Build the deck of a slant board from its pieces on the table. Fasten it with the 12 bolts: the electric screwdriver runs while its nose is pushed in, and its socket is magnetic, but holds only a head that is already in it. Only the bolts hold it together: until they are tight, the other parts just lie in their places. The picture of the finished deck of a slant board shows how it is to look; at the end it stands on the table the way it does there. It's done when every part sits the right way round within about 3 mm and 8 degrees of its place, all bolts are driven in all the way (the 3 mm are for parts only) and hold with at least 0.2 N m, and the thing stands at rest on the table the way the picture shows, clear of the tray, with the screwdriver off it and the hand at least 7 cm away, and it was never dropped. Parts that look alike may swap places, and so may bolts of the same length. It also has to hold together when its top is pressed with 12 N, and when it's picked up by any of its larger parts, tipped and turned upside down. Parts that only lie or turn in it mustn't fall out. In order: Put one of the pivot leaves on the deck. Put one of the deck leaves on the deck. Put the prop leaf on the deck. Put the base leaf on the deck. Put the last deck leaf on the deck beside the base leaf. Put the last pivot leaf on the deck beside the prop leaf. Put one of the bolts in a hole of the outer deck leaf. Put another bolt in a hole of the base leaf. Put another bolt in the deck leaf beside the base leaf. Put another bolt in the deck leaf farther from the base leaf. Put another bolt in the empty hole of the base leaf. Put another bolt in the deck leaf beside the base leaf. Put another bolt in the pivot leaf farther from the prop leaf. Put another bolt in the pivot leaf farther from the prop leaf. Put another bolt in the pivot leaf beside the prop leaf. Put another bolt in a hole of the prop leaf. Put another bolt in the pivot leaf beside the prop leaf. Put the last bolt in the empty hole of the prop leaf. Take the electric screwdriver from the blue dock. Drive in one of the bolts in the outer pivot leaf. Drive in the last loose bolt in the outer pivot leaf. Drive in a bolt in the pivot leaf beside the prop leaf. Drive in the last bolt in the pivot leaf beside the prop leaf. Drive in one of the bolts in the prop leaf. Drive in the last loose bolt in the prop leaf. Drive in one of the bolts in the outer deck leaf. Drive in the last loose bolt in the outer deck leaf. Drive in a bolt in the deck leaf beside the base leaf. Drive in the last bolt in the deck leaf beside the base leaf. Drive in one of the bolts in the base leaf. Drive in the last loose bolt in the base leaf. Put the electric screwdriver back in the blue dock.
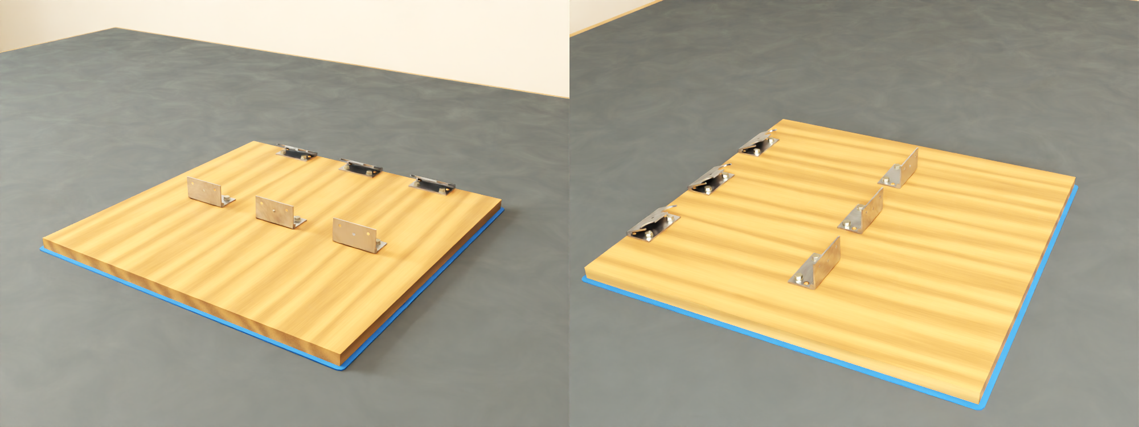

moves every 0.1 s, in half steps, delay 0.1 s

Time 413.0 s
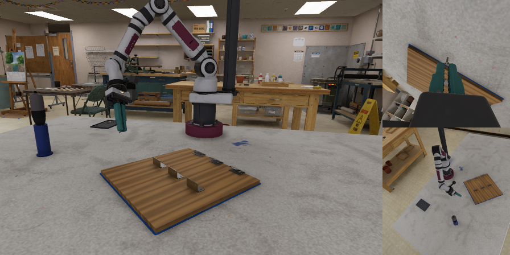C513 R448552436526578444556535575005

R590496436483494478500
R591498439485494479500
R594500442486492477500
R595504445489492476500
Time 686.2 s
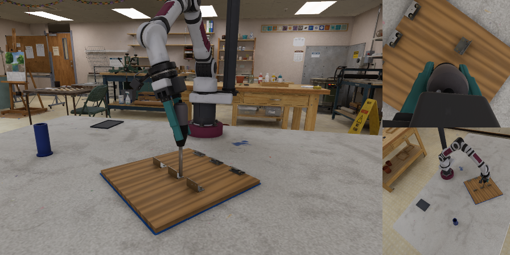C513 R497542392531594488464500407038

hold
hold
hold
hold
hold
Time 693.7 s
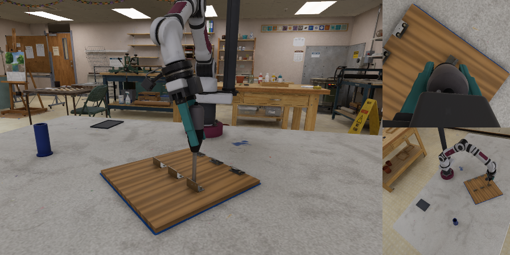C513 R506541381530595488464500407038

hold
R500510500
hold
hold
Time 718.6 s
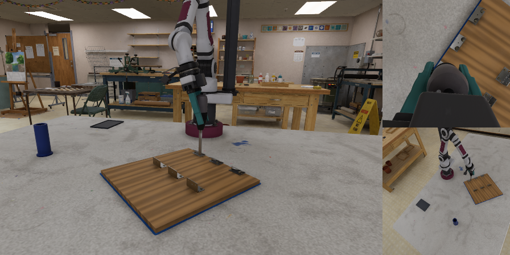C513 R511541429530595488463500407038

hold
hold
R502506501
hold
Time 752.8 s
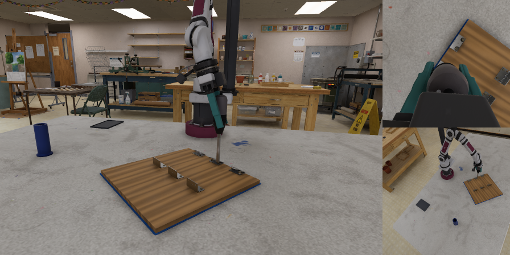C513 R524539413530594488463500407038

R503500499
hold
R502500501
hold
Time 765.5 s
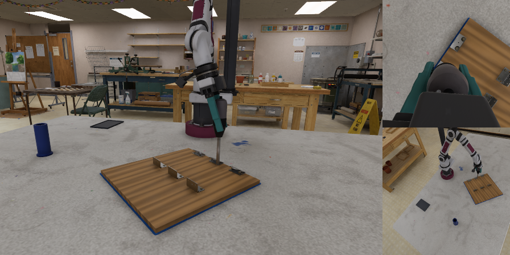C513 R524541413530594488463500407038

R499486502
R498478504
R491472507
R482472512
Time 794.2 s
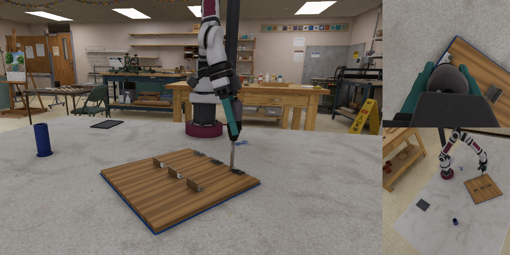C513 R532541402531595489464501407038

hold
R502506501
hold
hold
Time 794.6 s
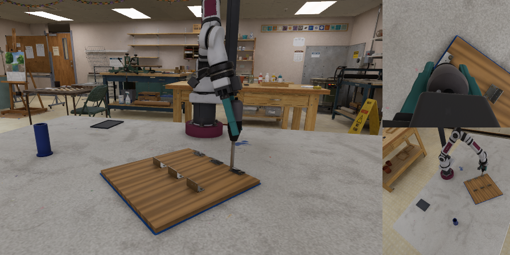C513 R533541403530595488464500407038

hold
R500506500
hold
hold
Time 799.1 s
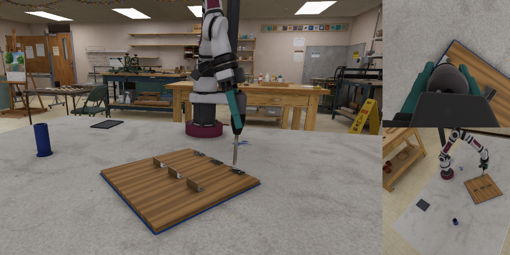C513 R535535400530595489464500407038

R513500484
R506506492
R502508496
R500506500
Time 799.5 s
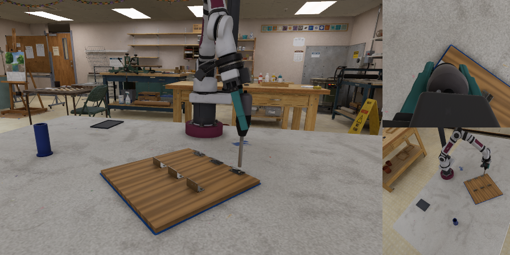C513 R537537397530595488464500407038

R500502500
hold
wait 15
R500502500
R500506500
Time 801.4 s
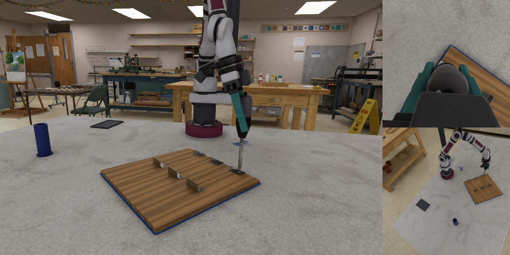C513 R537537397530595488464500407038

R500506500
R498506499
R498506499
R499504502
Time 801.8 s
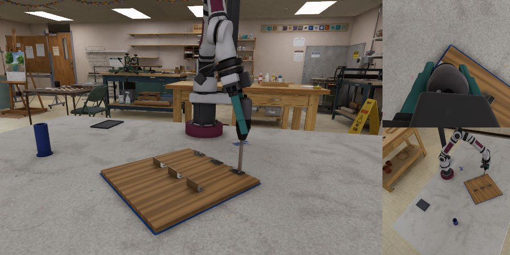C513 R537539397530595488464500407038

hold
hold
hold
hold
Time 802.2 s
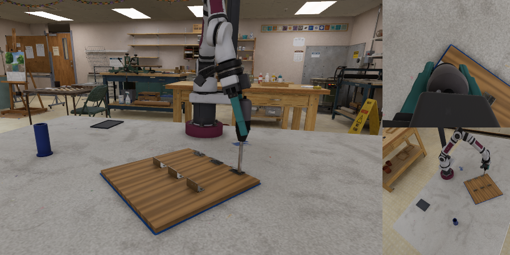C513 R537539397530595488464500407038

hold
hold
R500502500
R500506500
R500508500
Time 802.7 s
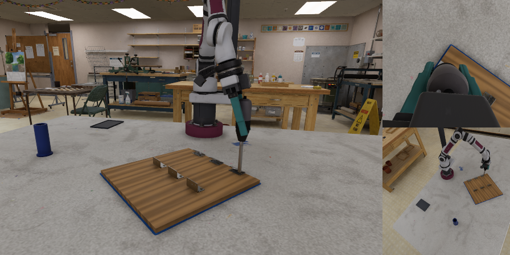C513 R537540397530595488464500407038

R498510499500500500500
hold
R497504497
hold
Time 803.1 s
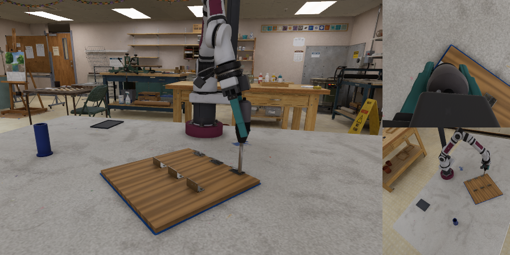C513 R537540397531594488464500407038

R498506499
hold
R500506500
hold
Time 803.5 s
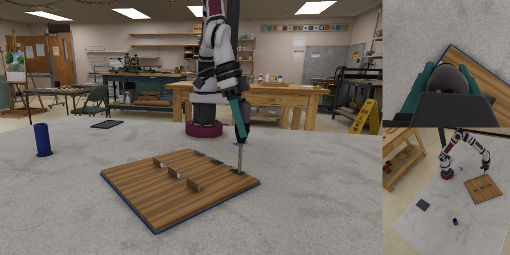C513 R537541397531594489464501407038

hold
R500506500
R502506501
R502506501
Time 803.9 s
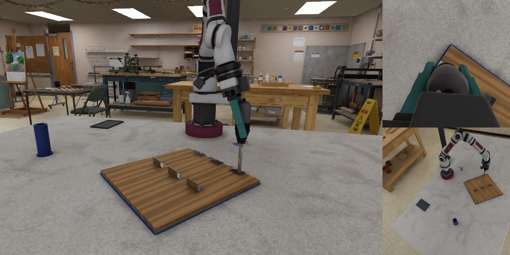C513 R537541397531594489464501407038

hold
hold
R502506501
R502508501
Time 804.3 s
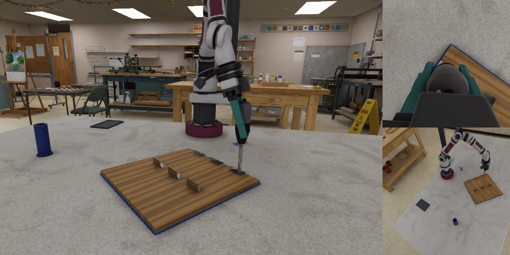C513 R537541397530595488464500407038

hold
hold
hold
hold
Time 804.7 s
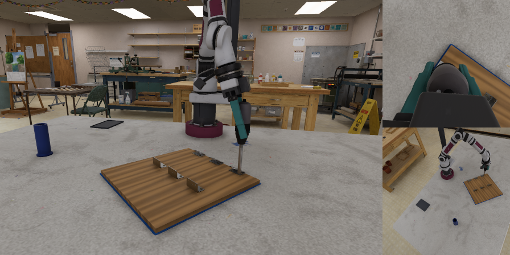C513 R537541397530595488464500407038

hold
R502506501
hold
R502508501
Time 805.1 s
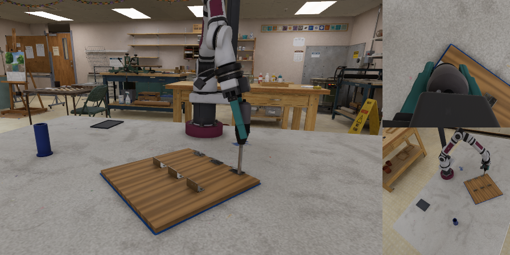C513 R537542397529595488464500407038

R500506500
hold
R502506501
hold
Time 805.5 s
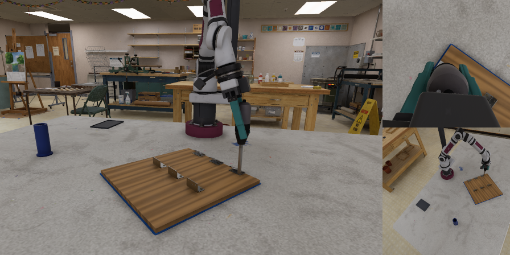C513 R537542397530595488464500407038

hold
hold
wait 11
R502504501
R502498501
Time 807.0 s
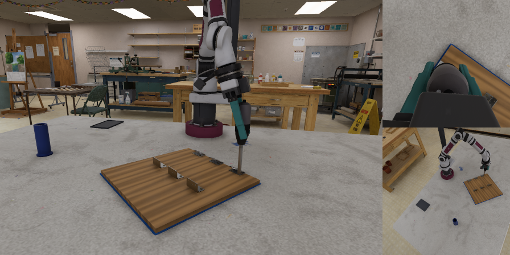C513 R537542397530595488464500407038

R500488500
R497478501501502498500
R492470499501506498500
R480470496500510500500
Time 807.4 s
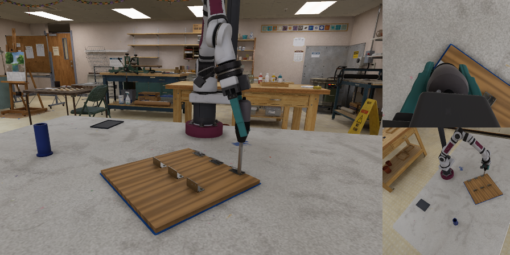C513 R536538397530595488462500407038

R465472491500516500500
R448472489500522500500
R436468488500530500500
R422464489499536502500
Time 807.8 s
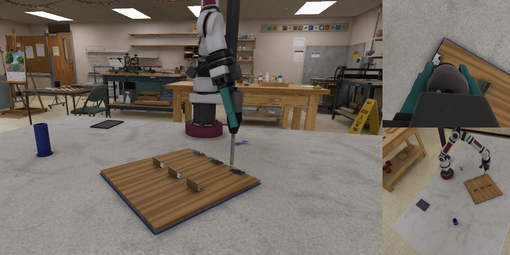C513 R527532396529594484450500414038

R411462489501542503500
R404462492502544501500
R400464495500544500500
R399466498499544502500
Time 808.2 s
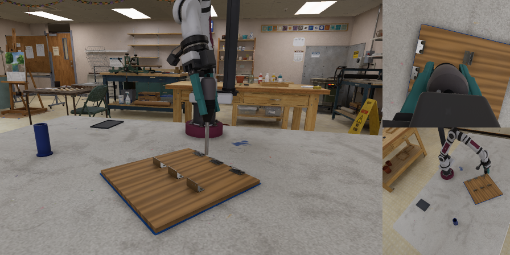C513 R508524394523594476426501433038

R398468500499546502500
R397470502499546502500
R396472504501544503500
R395474507501544503500
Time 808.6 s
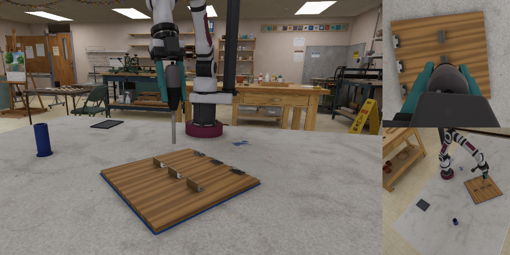C513 R485518394513594470408501462038

R394478509499544502500
R394482514499544502500
R394484518501544503500
R396484519501542503500
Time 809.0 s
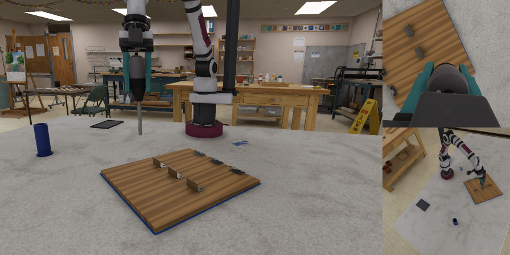C513 R463514397503595467400501494038

R397486522499542502500
R397488523499542502500
R398492526499540502500
R398492531499540502500
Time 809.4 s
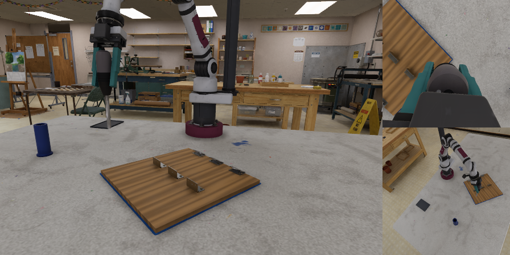C513 R440511402493595468403501525038

R397492532501538503500
R399494533502538501500
R401498538499538502500
R401500543499536502500
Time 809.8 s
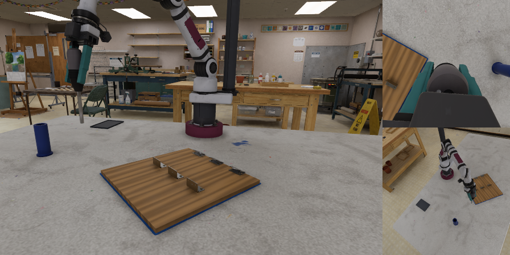C513 R418510409485595472414501551038

R405500544499536502500
R406502547499536502500
R407504550501534503500
R413504552501532503500
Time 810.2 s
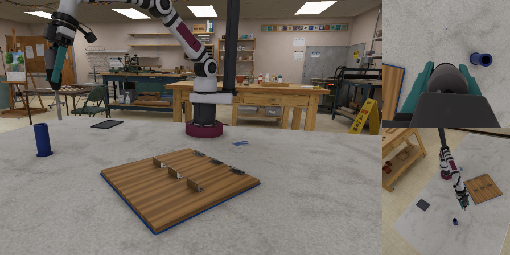C513 R400510418478595476429501570038

R422506551499530502500
R434506544499524502500
R448504535501520503500
R461506525501514503500
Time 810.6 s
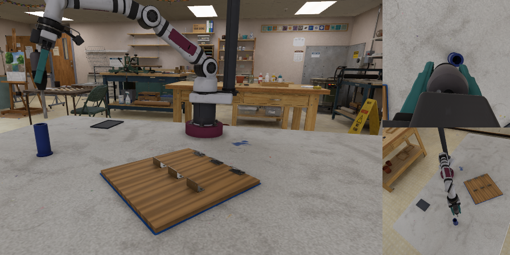C513 R382512430473595482447501585038

R474510515499508502500
R484512506500506500500
R492510499
R497508497
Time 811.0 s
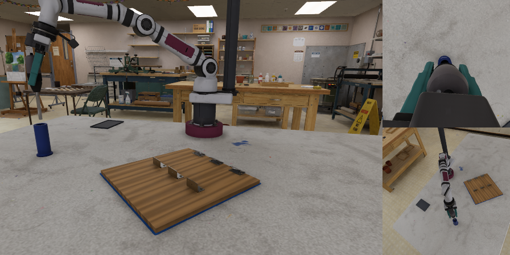C513 R377515433472595484453501588038

R498506499
hold
hold
hold
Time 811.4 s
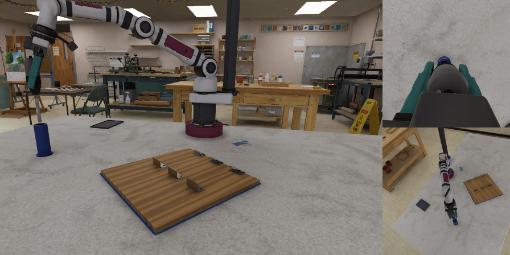C513 R376516433472595484453500588038

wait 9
R500500500
R500506500
R503514499
R503524499
R502536501
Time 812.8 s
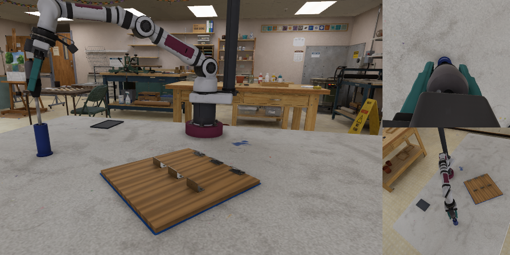C513 R376519433471595484453500588038

R500548500
R500554500
R502556501
R502552501
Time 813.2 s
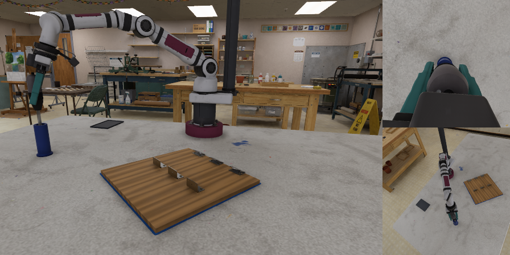C513 R376531433472595484453500588038

R502544501
R501534503
R499522502
R500514500
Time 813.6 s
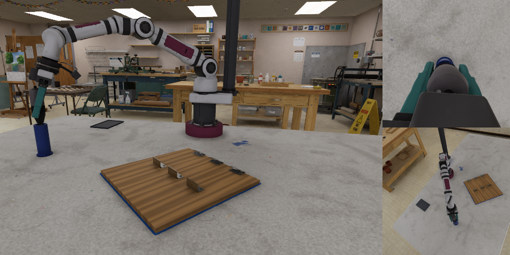C513 R376540433472595484453500588038

hold
hold
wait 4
R500500500
R500502500
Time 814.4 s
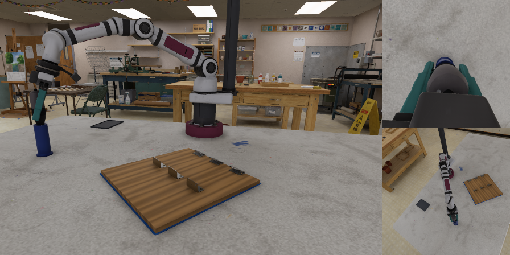C513 R376541433472595484453500588038

R500502500
R500502500
R500504500
R502504501
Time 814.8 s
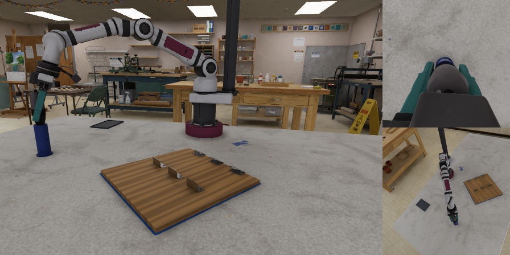C513 R376542433472595484453500588038

R502502501
hold
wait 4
R500502500500500500524
hold
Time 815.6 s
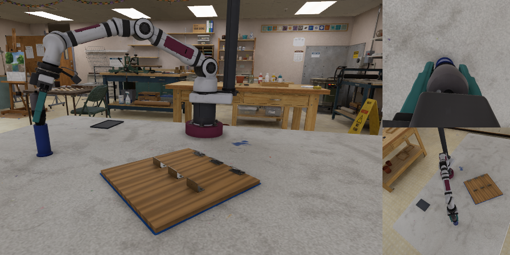C513 R376542433471594484453500588038

hold
hold
hold
hold
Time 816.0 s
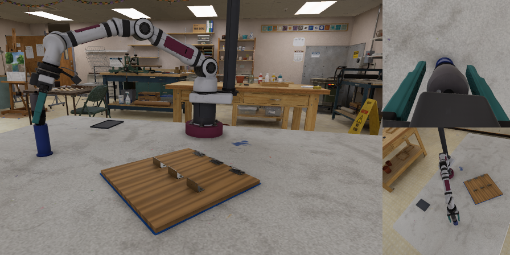C513 R376542433471594484453500588062

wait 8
R502500501
R507494503
R516484509
R526472515
R536462522
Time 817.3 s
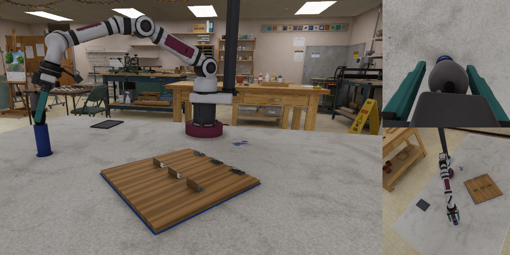C513 R379540434471594484453500588062

R542456524
R544456525
R537464520
R527474514
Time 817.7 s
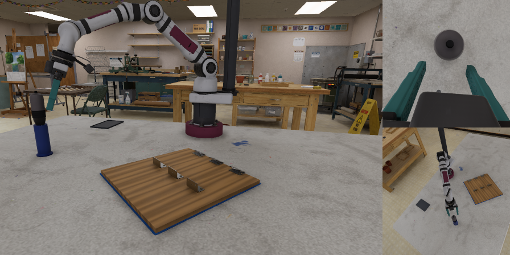C513 R388531439470594484453500588062

R516488509
R506496502
hold
R500500500
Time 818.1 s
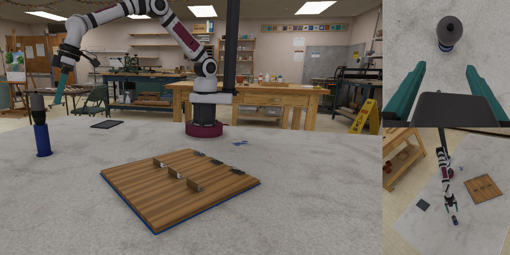C513 R390528440471594484453500588062

hold
hold
hold
hold
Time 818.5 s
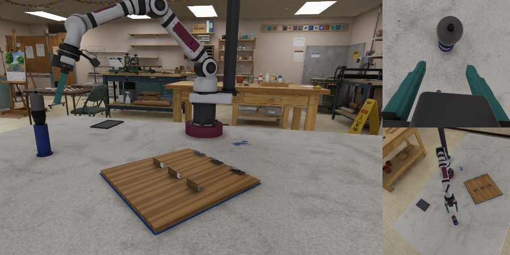C513 R390528441471594484453500588062

hold
hold
hold
hold
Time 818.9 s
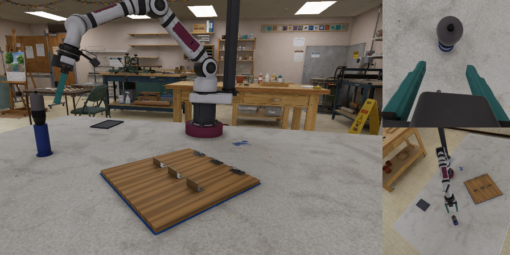C513 R390528440471594484453500588062

done
